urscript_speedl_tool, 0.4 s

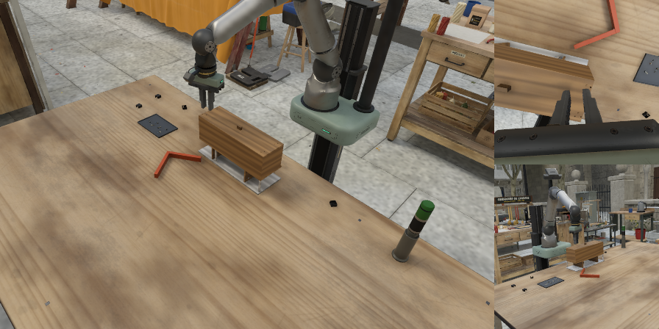R -100 650 1074, 2 100 3, -90 1 44, 18. Base. Camera 1620, 4 65 76, 100 -6 0

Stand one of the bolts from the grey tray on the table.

speedl(in_tool([-0.020, 0.223, 0.048, -0.03, -0.06, -0.59]), a=5)
rq_move(221)
set_base([0.000, 0.000, 0.000])
